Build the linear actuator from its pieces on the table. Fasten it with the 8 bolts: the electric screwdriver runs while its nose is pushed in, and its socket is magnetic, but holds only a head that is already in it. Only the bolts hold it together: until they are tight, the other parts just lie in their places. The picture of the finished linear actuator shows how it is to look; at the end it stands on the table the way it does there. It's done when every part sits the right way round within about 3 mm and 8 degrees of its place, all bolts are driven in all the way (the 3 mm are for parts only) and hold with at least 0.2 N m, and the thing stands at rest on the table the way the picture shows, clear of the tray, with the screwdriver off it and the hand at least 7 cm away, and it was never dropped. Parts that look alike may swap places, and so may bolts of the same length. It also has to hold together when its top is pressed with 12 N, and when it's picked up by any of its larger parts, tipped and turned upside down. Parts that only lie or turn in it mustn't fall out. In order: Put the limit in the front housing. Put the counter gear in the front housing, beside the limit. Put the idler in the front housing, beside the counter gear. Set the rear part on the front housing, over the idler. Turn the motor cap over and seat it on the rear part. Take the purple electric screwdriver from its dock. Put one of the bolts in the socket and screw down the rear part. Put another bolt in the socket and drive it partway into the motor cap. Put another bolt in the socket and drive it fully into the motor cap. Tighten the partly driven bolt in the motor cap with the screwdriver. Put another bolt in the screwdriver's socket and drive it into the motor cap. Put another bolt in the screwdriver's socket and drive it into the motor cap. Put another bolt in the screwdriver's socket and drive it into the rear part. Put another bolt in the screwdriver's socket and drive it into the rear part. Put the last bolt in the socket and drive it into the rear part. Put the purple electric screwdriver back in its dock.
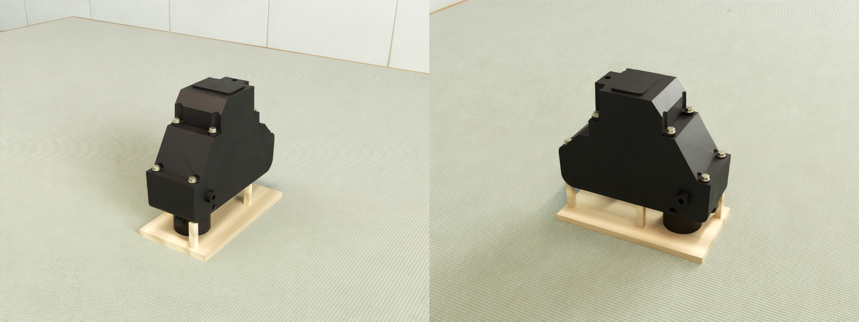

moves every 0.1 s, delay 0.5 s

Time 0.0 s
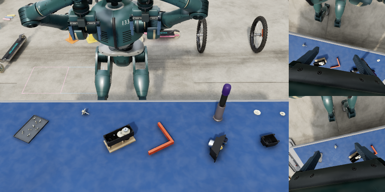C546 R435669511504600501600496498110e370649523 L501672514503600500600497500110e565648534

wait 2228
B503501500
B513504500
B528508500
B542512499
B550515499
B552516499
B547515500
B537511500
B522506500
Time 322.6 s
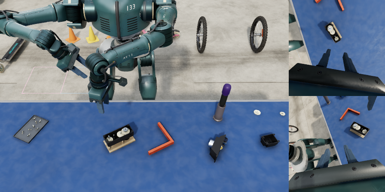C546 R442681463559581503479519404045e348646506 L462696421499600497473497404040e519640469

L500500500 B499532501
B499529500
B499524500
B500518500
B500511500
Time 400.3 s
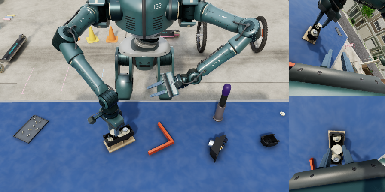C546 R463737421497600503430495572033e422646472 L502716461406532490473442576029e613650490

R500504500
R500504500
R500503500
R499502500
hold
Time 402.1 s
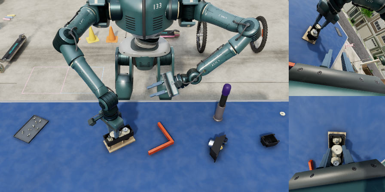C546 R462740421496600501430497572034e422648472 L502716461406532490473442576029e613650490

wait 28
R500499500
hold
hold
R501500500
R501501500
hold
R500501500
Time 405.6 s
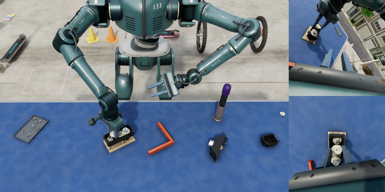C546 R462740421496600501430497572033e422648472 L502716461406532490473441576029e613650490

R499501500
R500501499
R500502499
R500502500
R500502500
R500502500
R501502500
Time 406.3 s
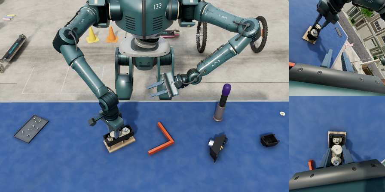C546 R462740420497600501430497572033e422648472 L502716461406532490473442576029e613650490

hold
R501501500
hold
R501501500
hold
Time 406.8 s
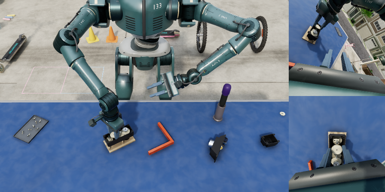C546 R462741420497600501430497572033e422649472 L502716461406532490473442576029e613650490

hold
R500500500
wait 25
R500500500499500500514
R500500500499500500509
hold
hold
hold
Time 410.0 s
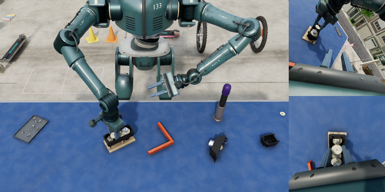C546 R462742420496600501430497572033e423649472 L502716461406532490473442576029e613650490

R500495500
R500489500500500500507
R500482501
R500478501
R500479501
R500484502
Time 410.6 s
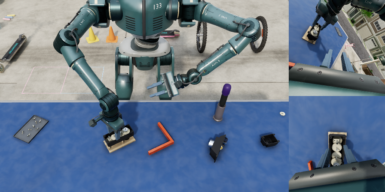C546 R463742420497600501430497572042e422649472 L502716461406532490473442576029e613650490

R499490501
hold
hold
hold
hold
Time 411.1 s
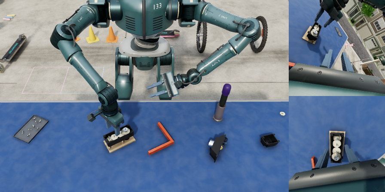C546 R462733421496600500430497572049e420643473 L502716461406532490473442576029e613650490

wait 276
L500499500
L500491500
L500481501e505490506
L500470500
L499463498
L498465498
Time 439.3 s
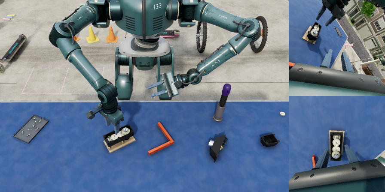C546 R462730421496600501430497572049e419642473 L502716461406532490473441576029e613650490

L498473500
L499484501
L500495501
hold
L500500500
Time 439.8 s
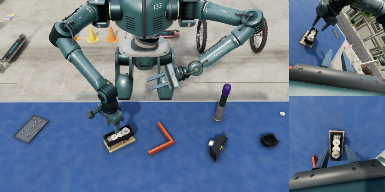C546 R462730421496600501430497572049e419642473 L502702460406532490472442576029e614641493

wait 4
B500501500
B500506500
B500513500
B500521500
B500527500
R501500500 B500530500
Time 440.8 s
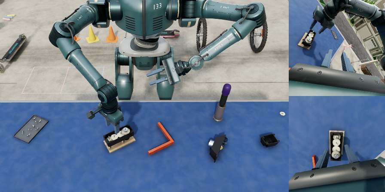C546 R462730421496600501430497572049e419642473 L501696461406532490473442576029e614635494

B500532500
B500532500
B500531500
B500527500
B500522500
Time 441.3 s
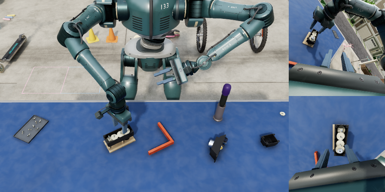C546 R472730421497600501430497572049e428642473 L511696461406532490472442576029e623635494

B500516501
B500509500
hold
hold
hold
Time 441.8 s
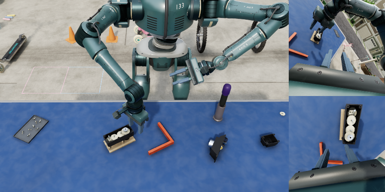C546 R489730421496600501430497572049e445642473 L528696460406532490473441576029e639635494

hold
hold
hold
hold
hold
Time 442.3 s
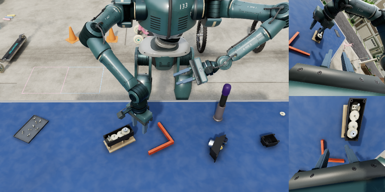C546 R492730421496600501430497572049e449642473 L531696460406532490472442576029e644635494

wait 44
R498496502 L501500499
R493488506501500500500 L503501498
R489482510 L509502495502501498496e499492501
R489480512501500500500 L520504488504502496500
R492483509501500500500 L530507482506503495500e496483503
R496492504 L536507477507504494496e501493505
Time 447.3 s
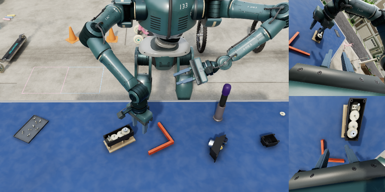C546 R492730421496600501430497572049e449642473 L531696460406532490473441576029e644635494

L539507475507504493500e502499504
R500500500 L540507475507504493497e501502501
L539505475508504493500e501506498
L539504475508504493500e501511496
L540506474507504493500e500515493
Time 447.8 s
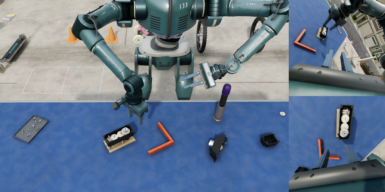C546 R487721425497600502430496572049e443636477 L541699454408538496472438573022e643629495

L539506474507504494500e497518490
L538507476507503493500e495520489
L539510479506502492500e496521490
L541512486504500492500e501520497
L542516496501497491500e511517509
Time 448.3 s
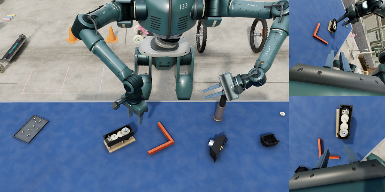C546 R487721426497600502430496572049e442636477 L561702442413549508469433567018e644632495

L543519505499495489500e519514519
L544517509497493488500
L543519510497493487500e520503526
L544520509497493487500
L546523509497492487500
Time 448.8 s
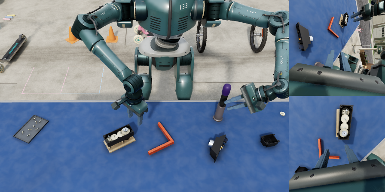C546 R487721425497600502430496572049e442636477 L584707431421559518462430561018e643642491

L546523510496492488500e514507525
L544520511496493488500
L544519512497494487500
L542518514498497487500
L541523518500500488500
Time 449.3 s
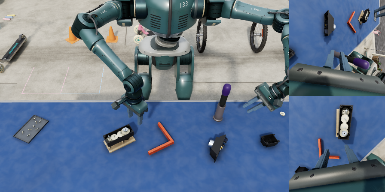C546 R487721425497600502430496572049e443635477 L609718434435575506440444557018e653646503

L540524521501503488500e506510515
Re501499499 L540523522501504487500
L540523524501505487500e504505513
Re501498499 L540524523501506488500
L539526523502505488500e503510511
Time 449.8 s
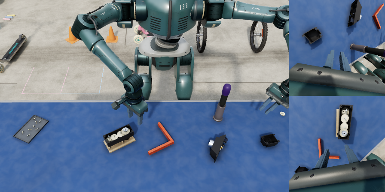C546 R487721426497600502430496572049e442636477 L637731441456590494422465553018e660649515

Re501498499 L538523521501505487500
L537522521501505488500e502508510
Re501497499 L534516517501504489500
L528514516502503491500e501507506
Re501498499 L517506508500502495500
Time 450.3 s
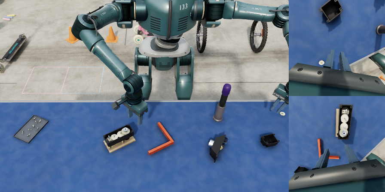C546 R487721426497600502430496572049e442636477 L660744453477597499421482559018e662652522

L508505506500501498500e501504504
L502500500500500499500
hold
L500499499
hold
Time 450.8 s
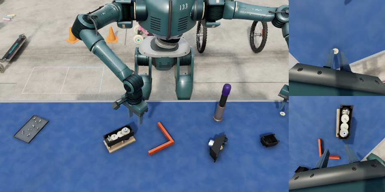C546 R487722426496600502430496572049e442636477 L678754463497600502424496565018e663654526

hold
hold
hold
hold
hold
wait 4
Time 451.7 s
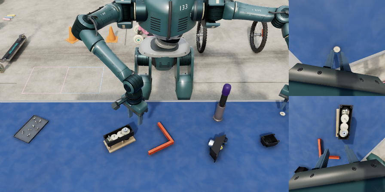C546 R487721426497600502430496572049e442636477 L679754463498600502424497565018e663655526

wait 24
L500502501
L500506501
L500511501
L501515500499500500500e499507496
L501514500
L500510500
L499506499
L500504499
L500502500
L500501500
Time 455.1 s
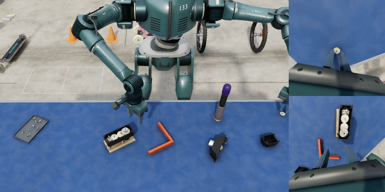C546 R487721426496600502430496572049e442637477 L679758464498600502424497565018e663657525

hold
hold
hold
hold
hold
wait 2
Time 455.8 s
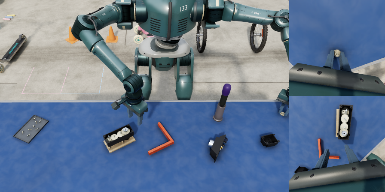C546 R487721426497600502430496572049e442637477 L679762463498600501424498565018e662658523

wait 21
L500501500500500500496
hold
hold
L500501500500500500496
hold
L500501500500500500497
hold
hold
hold
hold
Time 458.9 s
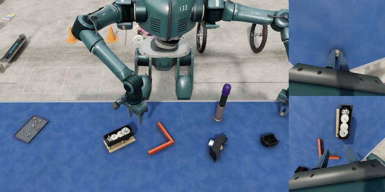C546 R487721426497600502430496572049e442637477 L679762463498600501424498565011e662658523

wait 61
R501500500501500499500 L500499500
R501500501501500498496 L500497500
R501499506501501494500 L500490501
R501498512503502490496 L500481502e504500515
R501498517504502487500 L496473502501499501500
R503497519505502484500 L491471501502498502500
R504496520505503483500 L478475499503495503500
R504496520505503483500 L464483500505491505500
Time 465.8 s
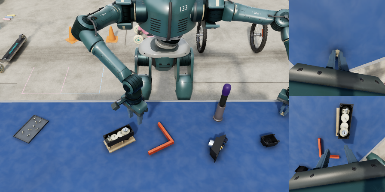C546 R488721426499600503430497572045e442637477 L679761463498600501424498565010e663658524

R505496521505503482500 L456486500507489507500
R505497521506503482503 L453487501507489508500
R504497520506502483500 L453487501507489508500
R503496519505502484496 L453488501507488507500
R503496519505503483500 L451489501507488507500
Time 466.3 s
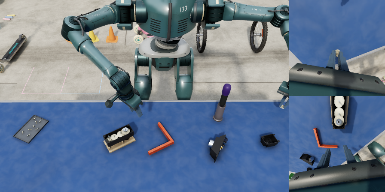C546 R489721436527596510435510575041e428642484 L672748464494600504421493560010e664657531

R503495519505503483500 L449490501508488508500
R502495519505503483506e485512519 L450488500507488508500
R502495519505503483500 L453486500507488508500
R502495520505502483500 L453484501507489509500
R501495520505502483500 L451483503508489509500
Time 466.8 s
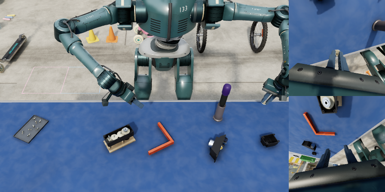C546 R491720446554583516443521579044e416650494 L649741465481597513412477542010e664656529

R501493519505503483500 L452480506508490510500
R502493519505503483500 L454478509508492512500
R502493519505502483500 L456476510508493514500
R502493519505502483500 L456474509508493514500
R502494517505503484500 L457472508508493514500
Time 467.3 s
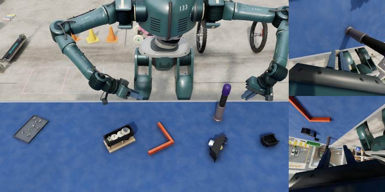C546 R494718458580557519458531585040e407658505 L619734467461590520410458515010e662654523

R501494515505503486500 L458471507508493514500
R501496510503502490500 L459471507508493514500
R500498506501501494500 L458471508509492514500e498497496
L458471508509492514500
L458470509508493514500
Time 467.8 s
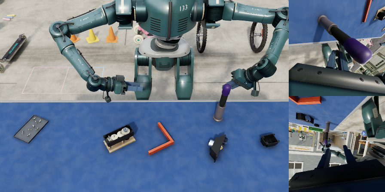C546 R496714469595527518473534590040e403665515 L593720473439575526422438494010e662653521

L458470508508493514500
L458470507508493514500
L459474506508492514500
L459480505508492513500e494502486
L460494501509491512500
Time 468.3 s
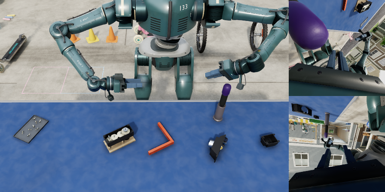C546 R496713473598513516480534592040e402667519 L568704478419552526442423472010e661653518

L460508497510490511500
L461518495510490511500
L462522494510490510500
L462524494511489510500
L462526495511489510500e478551486
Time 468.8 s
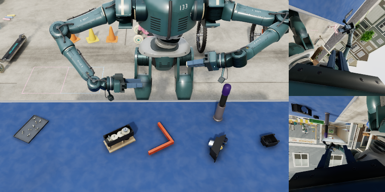C546 R496713473598513517480534592040e402667518 L544689481406526520467418453010e659654513

L462528495510490509500
L461528494510490509500
L463525494510490509500
L468523494509490508500
L478517495506493506500
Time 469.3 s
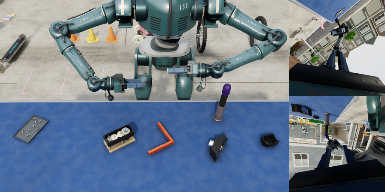C546 R496713473598513517480534592040e402667518 L522698479400504505494426433010e650670501

L488510497503496503500
L495504499
L498502500
hold
hold
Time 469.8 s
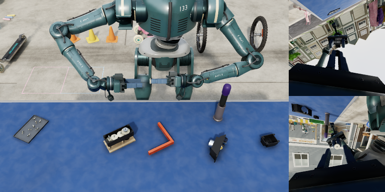C546 R496713473598514516480534592040e402668519 L504709476401490489515440422010e634701502

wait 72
R500500500499499500500
R500500501497499499500
R499500500490499498500
R499500500479498497500
R499500500470497496500
R500499500464496495500
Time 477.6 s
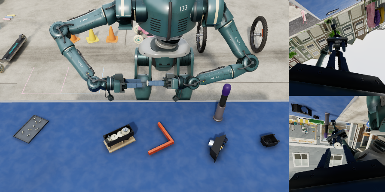C546 R496713473598513517480534592040e402668519 L500712476402488485519442421010e630706504

R500499500462495494500
R500500500460495494500e500502501
R500500500460495494500
R500500501460496494500
R500500501460496494500
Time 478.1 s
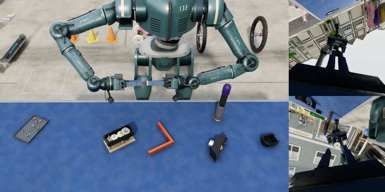C546 R496713472598514516479555581040e402669520 L500712476402488485519442421010e630706504

R500499500460495495500
R500499500461495495500
R500500500461495494500
R500501500463496494500
R500501500468496495500e500501500
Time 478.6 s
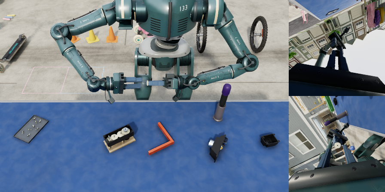C546 R497710471598515513484598513040e402671521 L500712476402488485519442421010e630706504

R500500501477497497500
R500499500487499498500
R502500500495500499500
R505501500
R510502501
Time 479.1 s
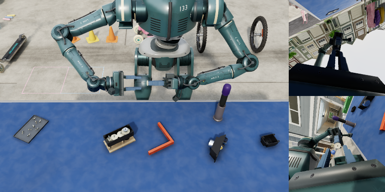C546 R497707471598514511495582442040e402673523 L500712476402488485519442421010e630706504

R515504502
R514503502500501501500
R510502501
R507501501500500500500
R505501501
